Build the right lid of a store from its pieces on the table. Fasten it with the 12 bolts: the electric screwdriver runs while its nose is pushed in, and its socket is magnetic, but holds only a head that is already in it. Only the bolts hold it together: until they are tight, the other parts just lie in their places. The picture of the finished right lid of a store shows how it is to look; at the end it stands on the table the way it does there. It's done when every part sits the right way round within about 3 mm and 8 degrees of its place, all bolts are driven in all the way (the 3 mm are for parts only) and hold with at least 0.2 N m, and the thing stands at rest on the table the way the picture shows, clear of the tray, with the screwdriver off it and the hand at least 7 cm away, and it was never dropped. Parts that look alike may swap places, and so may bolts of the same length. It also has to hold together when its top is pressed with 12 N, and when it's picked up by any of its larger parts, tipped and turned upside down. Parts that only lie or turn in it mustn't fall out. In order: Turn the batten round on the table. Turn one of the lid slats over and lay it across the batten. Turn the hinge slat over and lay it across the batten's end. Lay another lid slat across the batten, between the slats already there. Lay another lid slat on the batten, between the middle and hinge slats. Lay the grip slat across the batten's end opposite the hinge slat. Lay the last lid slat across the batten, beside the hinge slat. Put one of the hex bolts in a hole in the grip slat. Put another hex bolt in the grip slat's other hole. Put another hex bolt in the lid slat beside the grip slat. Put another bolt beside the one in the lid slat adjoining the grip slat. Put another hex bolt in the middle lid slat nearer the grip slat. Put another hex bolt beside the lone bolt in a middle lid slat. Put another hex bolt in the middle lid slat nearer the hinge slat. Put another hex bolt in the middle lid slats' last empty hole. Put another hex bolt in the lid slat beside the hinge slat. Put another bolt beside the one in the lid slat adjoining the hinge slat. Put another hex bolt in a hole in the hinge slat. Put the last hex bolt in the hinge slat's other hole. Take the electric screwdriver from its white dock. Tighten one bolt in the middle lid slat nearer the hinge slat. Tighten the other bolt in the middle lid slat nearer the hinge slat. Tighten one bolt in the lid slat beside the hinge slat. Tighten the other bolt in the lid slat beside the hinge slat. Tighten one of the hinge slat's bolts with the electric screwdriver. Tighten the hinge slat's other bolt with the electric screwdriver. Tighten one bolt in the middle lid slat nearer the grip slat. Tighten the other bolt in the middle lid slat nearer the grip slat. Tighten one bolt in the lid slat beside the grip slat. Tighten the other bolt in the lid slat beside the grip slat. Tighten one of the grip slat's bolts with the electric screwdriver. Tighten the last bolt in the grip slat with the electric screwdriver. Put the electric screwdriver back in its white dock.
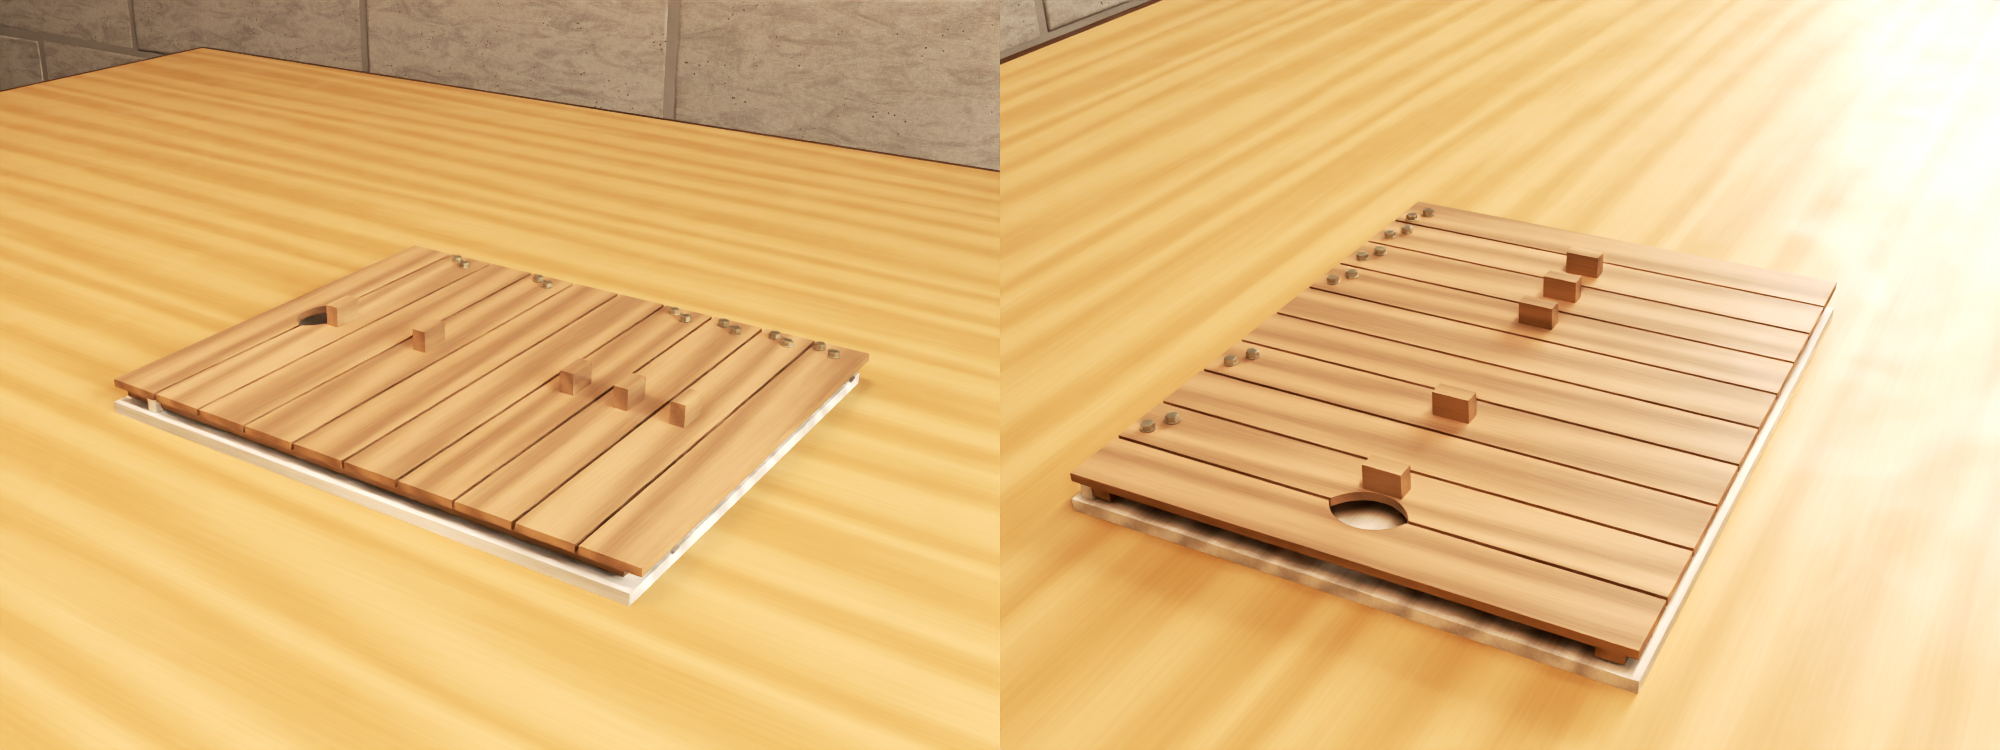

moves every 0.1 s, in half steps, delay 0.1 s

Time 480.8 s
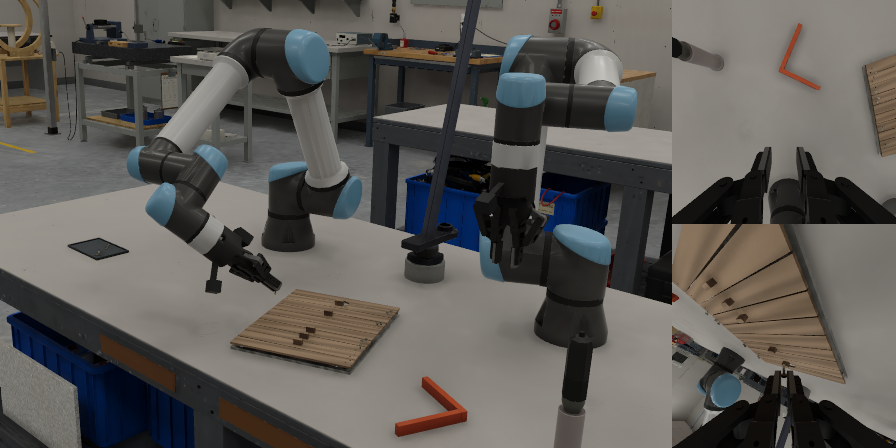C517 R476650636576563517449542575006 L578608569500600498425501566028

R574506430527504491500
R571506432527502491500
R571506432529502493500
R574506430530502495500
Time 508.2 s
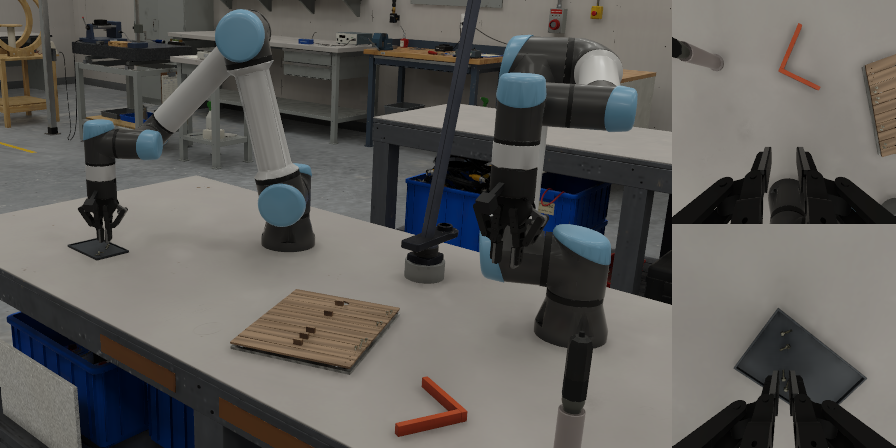C517 R354665748500600501400500508010 L578608569500600498425501566028

R500522506499492502500
R501520504500496500500
R499512502
R500506500
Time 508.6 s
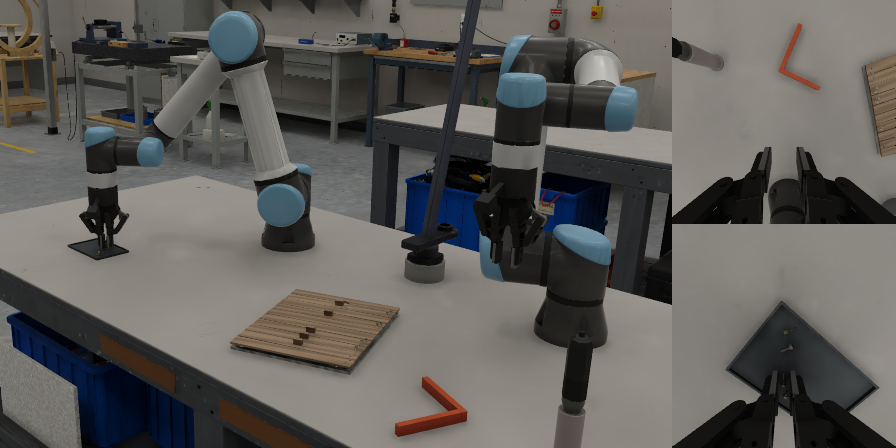C517 R354669749500600501400500505010 L578608569500600498425501566028

hold
R500502500
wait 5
R500502500500500500496
hold
R500502500
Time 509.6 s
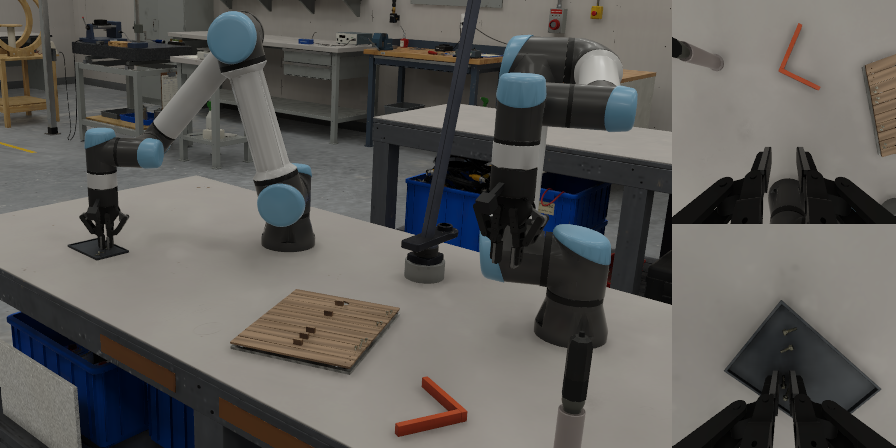C517 R354669749500600501400500505006 L578608569500600498425501566028

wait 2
R501500498
hold
R501500496
R500498494
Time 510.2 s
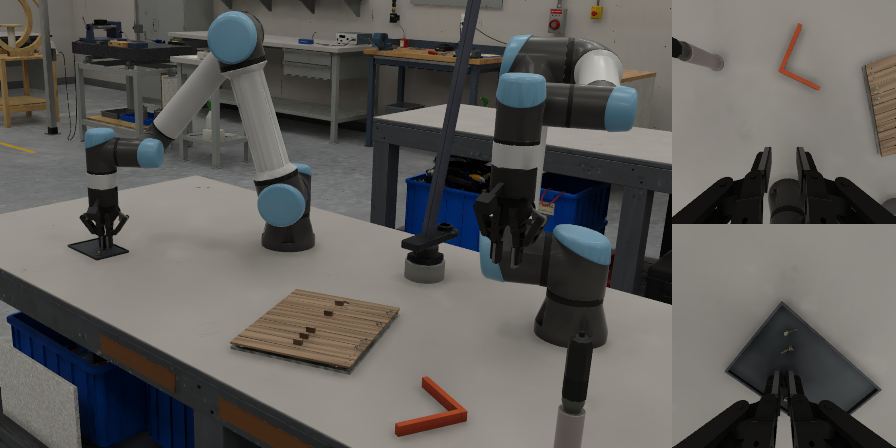C517 R354669749500600501400500505006 L578608569500600498425501566028

R500498492
R500500492
R501502490
R501500490
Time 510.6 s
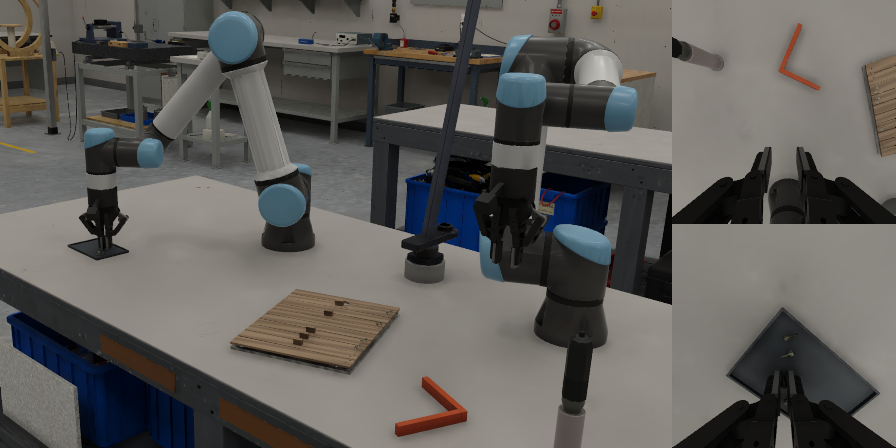C517 R354669747500600501400500504006 L578608569500600498425501566028

R501500490
R500500492
hold
R501500498500500500504
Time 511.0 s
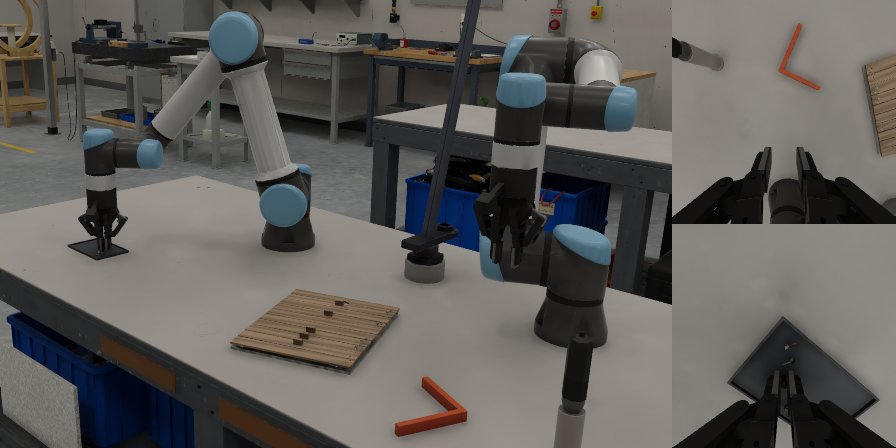C517 R354669745500600501400500505006 L578608569500600498425501566028

hold
hold
R499500502
R499500504498500499500
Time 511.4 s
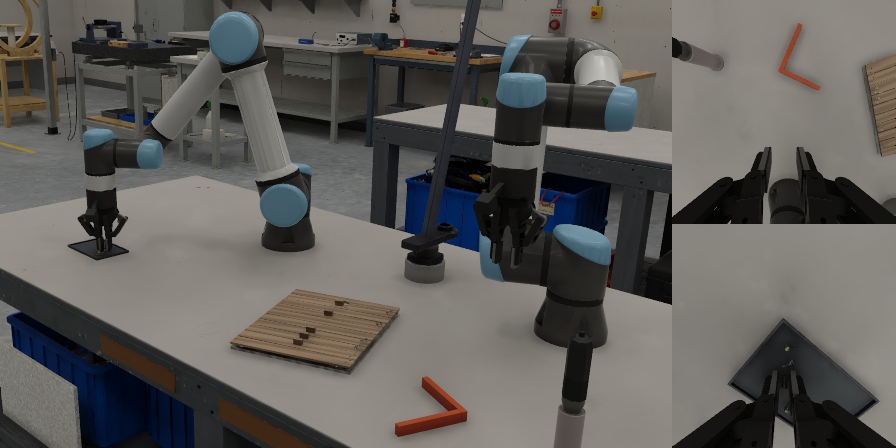C517 R354669745500600501400500505010 L578608569500600498425501566028

R500500506
R500500506498500501500
R500498506498500501500
R500498506498500499500
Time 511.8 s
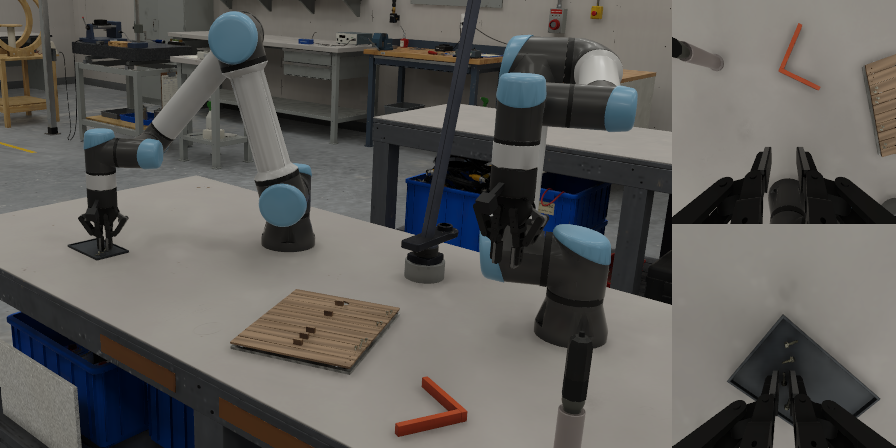C517 R354669746500600500400500505010 L578608569500600498425501566028

R498500506498500499500
R498500506496500499500
R501498504
R501498504498500501500
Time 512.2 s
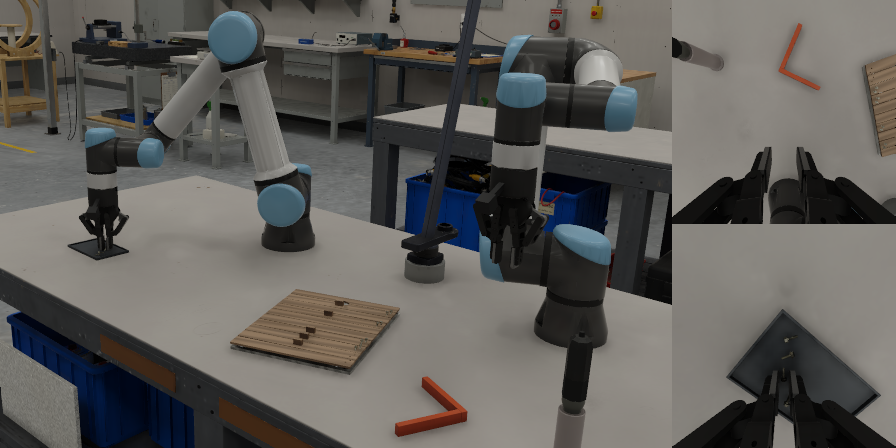C517 R354669747500600498400500505010 L578608569500600498425501566028

R500500506498500501500
R500500506
R499500504
R499502502
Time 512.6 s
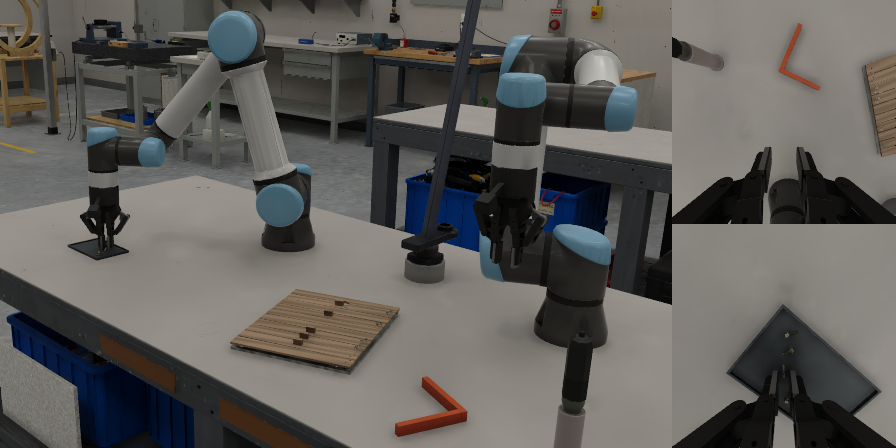C517 R354668748499600496400500504010 L578608569500600498425501566028

R500504500
hold
hold
R500502500498500499500
hold
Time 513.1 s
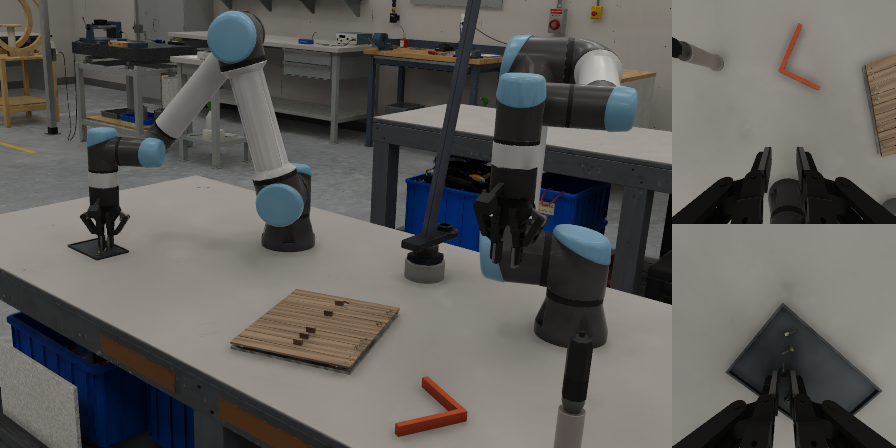C517 R354669748499600496400500504010 L578608569500600498425501566028

hold
hold
hold
R500502500500500500495
R500502500500500500495
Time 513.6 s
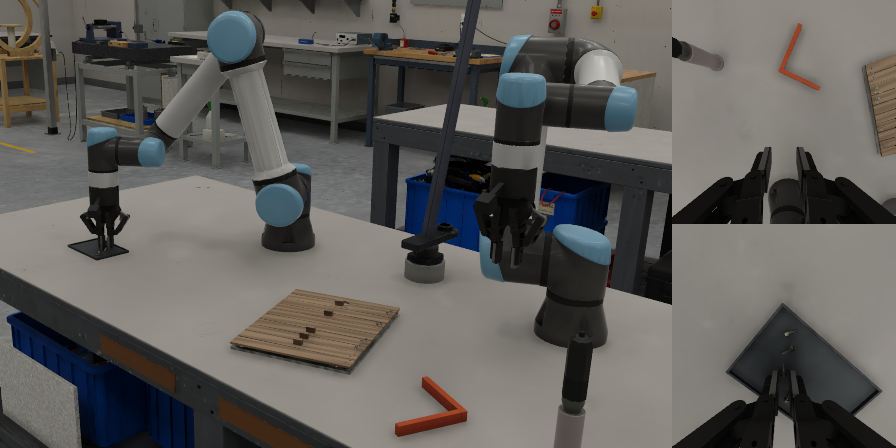C517 R354669748500600496400500505006 L578608569500600498425501566028

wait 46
R502502501
hold
hold
hold
hold
hold
hold
hold
hold
hold
hold
hold
hold
hold
hold
hold
hold
hold
hold
hold
hold
hold
hold
hold
hold
hold
hold
hold
hold
hold
hold
hold
R500500500
R501492498
R503480497
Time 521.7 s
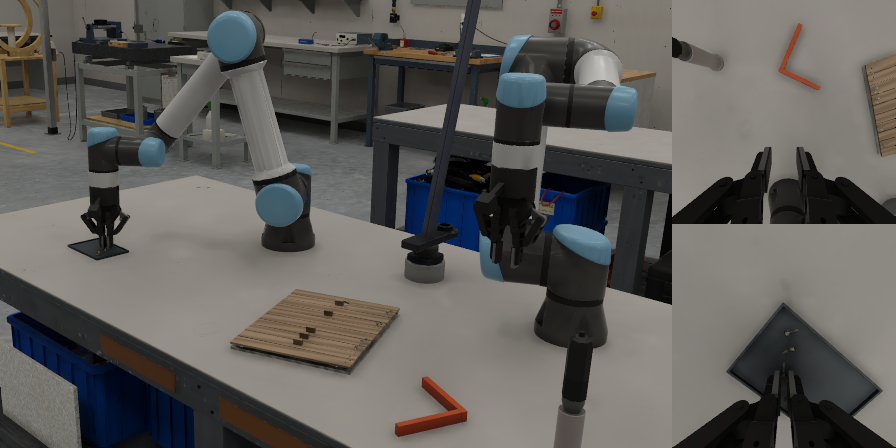C517 R354669749500600496400500505006 L578608569500600498425501566028

R509466490501500498500
R520460480499502496500
R539462462496504493500
R555470446493506488500
